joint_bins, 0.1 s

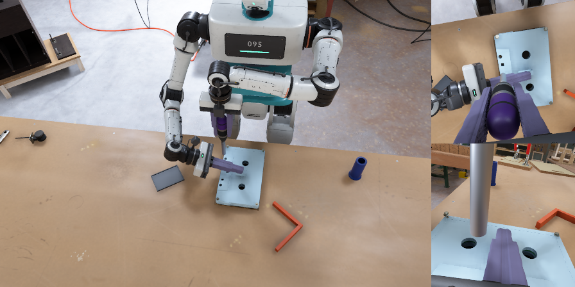R joints 12 19 -16 90 -89 78 -80, 419 -18 66, -1 95 -32, 100 1 1, 0. L joints 95 -1 -80 86 94 -100 87, 389 -80 249, 1 0 -100, 2 100 0, 35. Torso joints 354. Base. Camera 1151 72 1210, -59 -14 -80, -16 99 -5

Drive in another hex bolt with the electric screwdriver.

128 128 128 129 128 128 129 0 128 128 128 141 130 130 142 49 127 128 128 128
